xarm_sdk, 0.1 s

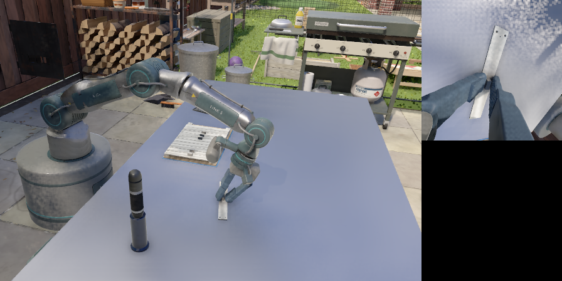R 660 -122 15, -38 -8 -92, -90 -21 39, 13. Base. Camera 846 -1002 668, -22 86 -45, 96 27 4
arm.set_servo_cartesian([660.2, -122.3, 15.3, 157.0, 0.3, -77.1])
arm.set_gripper_position(119)
base.move(0.0, 0.0, 0.0)

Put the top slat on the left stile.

arm.set_servo_cartesian([660.3, -121.7, 14.0, 156.9, 0.2, -77.0])
arm.set_gripper_position(53)
